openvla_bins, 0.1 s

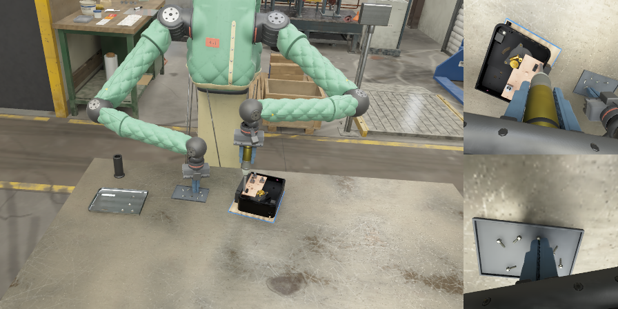R -155 151 1737, -5 86 51, 98 -6 21, 2. L 58 20 1563, -6 86 51, -100 -7 1, 34. Base. Camera 1041, 5 -86 -51

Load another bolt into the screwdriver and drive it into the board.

128 128 128 128 128 128 0 128 128 128 128 128 128 3 128 128 128
